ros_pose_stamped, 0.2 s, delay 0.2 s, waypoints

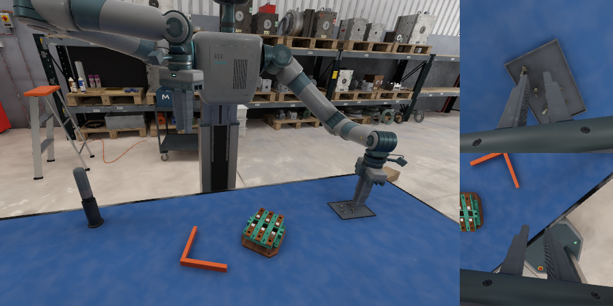R 456 -228 338, 0 0 -100, -77 -64 0, 24. L 564 430 33, 0 0 -100, 93 -37 0, 23. Base. Camera 1069 -253 551, -86 24 -44, 25 97 4
right_pose: {position: {x: 0.4556, y: -0.2281, z: 0.3381}, orientation: {x: -0.906, y: 0.423, z: 0.002, w: 0.002}}
right_gripper: {position: 0.0243}
left_pose: {position: {x: 0.5645, y: 0.4296, z: 0.0329}, orientation: {x: 0.827, y: 0.562, z: 0.000, w: 0.002}}
left_gripper: {position: 0.0227}
base: {forward: 0.0000, left: 0.0000, turn_left: 0.000}

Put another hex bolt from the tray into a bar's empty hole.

right_pose: {position: {x: 0.4558, y: -0.2289, z: 0.3377}, orientation: {x: -0.906, y: 0.423, z: 0.002, w: 0.002}}
left_pose: {position: {x: 0.5576, y: 0.4208, z: 0.0317}, orientation: {x: 0.853, y: 0.522, z: -0.001, w: 0.002}}
left_gripper: {position: 0.0187}
base: {forward: -0.0002, left: 0.0002, turn_left: 0.001}
